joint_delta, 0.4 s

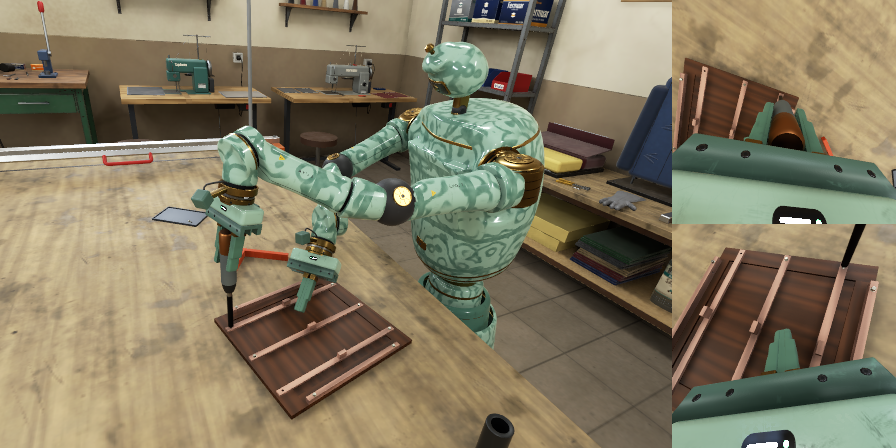R joints 83 -10 -88 65 60 -53 -134, 580 231 35, 43 57 -70, 80 -61 0, 0. L joints 97 10 -37 38 78 -128 87, 734 249 182, 19 10 -98, 50 -87 1, 30. Torso joints 202. Base. Camera 749 913 598, -29 -84 -45, -96 28 8

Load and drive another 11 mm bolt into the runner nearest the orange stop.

R499500499500499501500500 L498500499497498504496471 B500500500
